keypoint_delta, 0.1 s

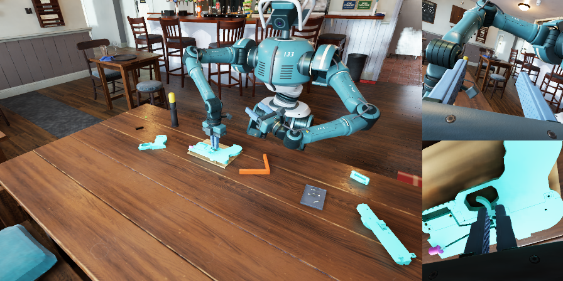R 3 626 1011, 2 100 2, 72 0 -69, 9. L 171 405 941, -56 -27 78, 82 -5 57, 65. Base. Camera 1443, -1 51 86, 100 3 0

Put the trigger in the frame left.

R499502499508500496495500508 L500500500
